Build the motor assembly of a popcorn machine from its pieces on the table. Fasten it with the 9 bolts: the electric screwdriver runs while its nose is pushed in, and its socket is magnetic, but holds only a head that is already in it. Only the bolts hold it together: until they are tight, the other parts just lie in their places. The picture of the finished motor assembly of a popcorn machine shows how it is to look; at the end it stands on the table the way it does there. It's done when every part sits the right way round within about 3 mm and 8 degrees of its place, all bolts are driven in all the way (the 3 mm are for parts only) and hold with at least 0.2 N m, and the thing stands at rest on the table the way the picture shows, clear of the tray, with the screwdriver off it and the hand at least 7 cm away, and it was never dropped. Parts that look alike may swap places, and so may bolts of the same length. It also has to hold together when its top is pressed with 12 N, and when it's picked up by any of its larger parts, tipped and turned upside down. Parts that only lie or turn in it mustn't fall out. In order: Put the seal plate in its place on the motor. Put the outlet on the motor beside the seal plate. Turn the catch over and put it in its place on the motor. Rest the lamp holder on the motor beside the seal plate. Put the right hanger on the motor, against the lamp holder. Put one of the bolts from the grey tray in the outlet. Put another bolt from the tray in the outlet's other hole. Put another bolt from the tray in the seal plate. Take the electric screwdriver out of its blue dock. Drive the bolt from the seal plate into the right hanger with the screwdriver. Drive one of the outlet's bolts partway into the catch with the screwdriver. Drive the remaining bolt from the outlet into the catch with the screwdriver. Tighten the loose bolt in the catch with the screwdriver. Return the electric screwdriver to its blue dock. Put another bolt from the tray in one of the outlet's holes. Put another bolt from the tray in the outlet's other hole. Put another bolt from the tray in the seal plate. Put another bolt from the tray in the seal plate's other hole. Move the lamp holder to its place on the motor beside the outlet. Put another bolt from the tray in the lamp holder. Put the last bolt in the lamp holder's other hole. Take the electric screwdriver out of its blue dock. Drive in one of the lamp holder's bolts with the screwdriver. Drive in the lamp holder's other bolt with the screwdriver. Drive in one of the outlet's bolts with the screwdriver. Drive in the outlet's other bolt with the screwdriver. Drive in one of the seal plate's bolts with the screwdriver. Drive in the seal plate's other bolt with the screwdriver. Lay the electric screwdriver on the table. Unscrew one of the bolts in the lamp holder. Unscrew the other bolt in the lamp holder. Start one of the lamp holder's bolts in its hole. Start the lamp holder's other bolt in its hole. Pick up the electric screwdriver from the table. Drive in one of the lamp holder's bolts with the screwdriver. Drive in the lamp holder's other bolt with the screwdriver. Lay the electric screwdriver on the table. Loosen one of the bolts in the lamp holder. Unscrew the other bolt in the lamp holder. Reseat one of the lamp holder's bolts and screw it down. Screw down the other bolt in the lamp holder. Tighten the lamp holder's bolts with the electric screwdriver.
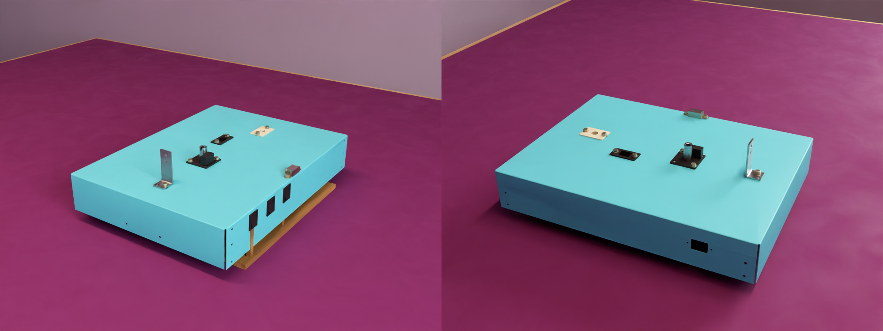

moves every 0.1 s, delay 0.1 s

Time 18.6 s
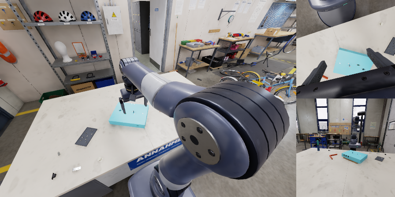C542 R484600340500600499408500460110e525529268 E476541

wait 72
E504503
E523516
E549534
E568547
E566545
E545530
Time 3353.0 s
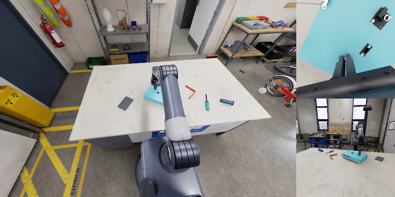C554 R513695423500600499524499403006e521588354 E494554

R500499499500554500500
R500499499500555500500
R499499499500554500500
R499499499500554501500
R499499499500554501500
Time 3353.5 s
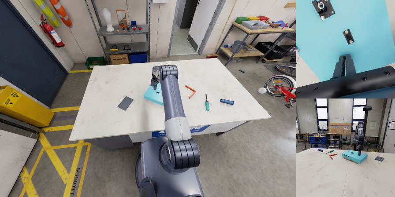C554 R513695423500600499436499424006e521588354 E494554

R500499499500555501500
R500499499500556501500
R500499500500555501500
R500499500500555500500
R501499500500554500500
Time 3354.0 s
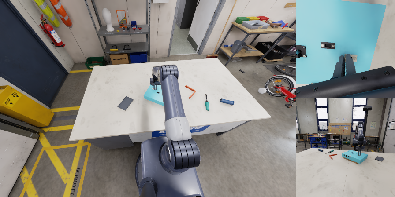C554 R513695423499600499402499517006e521588354 E494554

R501499500500555500500
R501499500501554500500
R501499500501549500514
R501499500501529500505
R501499500500510500500
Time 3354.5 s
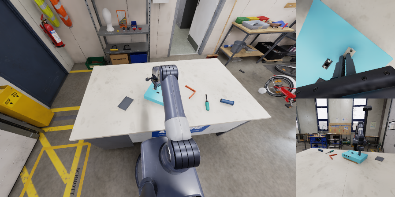C554 R513695423500600500462500593009e521588354 E494554

hold
R500500499500494500500
R500499499500474500500
R500499498500454500500
R500499499500447501500
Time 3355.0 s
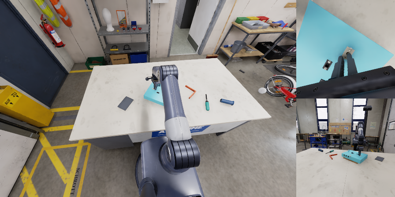C554 R513695423500600500454500589011e521588354 E494554

R500499499500446501500
R501499499500445500500
R501499499500446500500
R500500499500445500500
R500500498500446500500
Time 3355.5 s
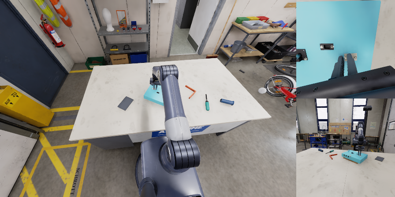C554 R513695423499600499400499496011e521588354 E494554

R500499499500445500500
R500499499500446500500
R501499499500446500500
R501499499500445500500
R501499499500445500500
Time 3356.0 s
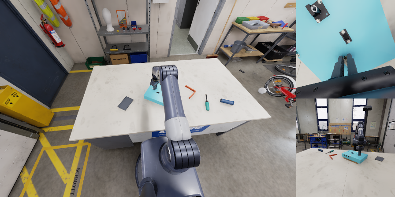C554 R513695423500600498453498412011e521589354 E494554

R500499499500450501500
R500499499500471501500
hold
R501499499501499500500
hold
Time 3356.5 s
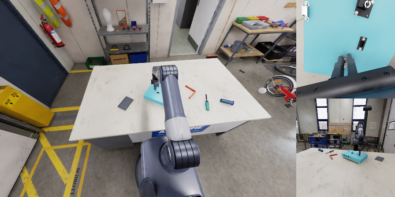C554 R513695423500600498509498400011e521589354 E494554

hold
hold
hold
R500500499500499500500
R500500499500481500500
R501499500500459500500
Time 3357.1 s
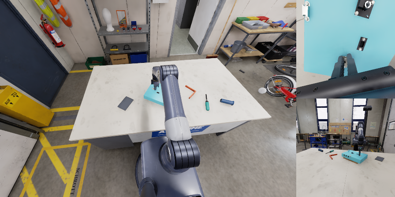C554 R513695423500600499514499401011e521588354 E494554

R501499500500449500500
R500499500500446500500
R500499500500444500500
R500499499500446500500
R501499499500464500500
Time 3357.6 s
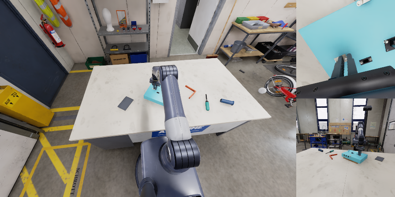C554 R513695423501600499594499465011e521589354 E494554

R501499499501486500500
hold
R500499499500500500489
hold
hold
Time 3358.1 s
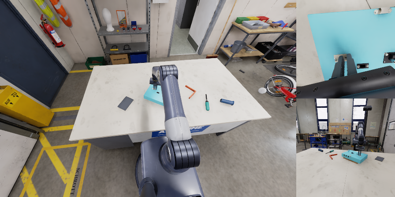C554 R513695423501600499597499478007e521588354 E494554

hold
R501499499500502500500
R501500499500519500500
R501500499500540500500
R500500499500552500500
